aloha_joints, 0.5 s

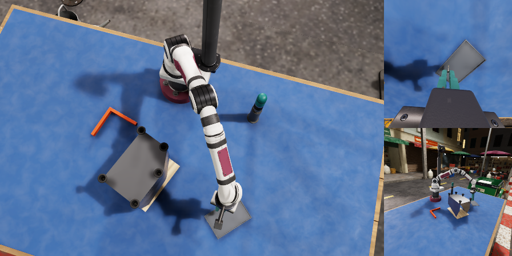R joints -35 54 71 -22 58 -149, 449 285 68, 14 -1 -99, 13 99 0, 6. Camera 560 228 1307, -29 -10 -95, -29 96 -1
[-0.606, 0.936, 1.242, -0.384, 1.009, -2.604, 0.08]

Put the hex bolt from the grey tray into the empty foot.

[-0.632, 0.606, 1.695, -0.724, 0.824, -1.959, 0.08]
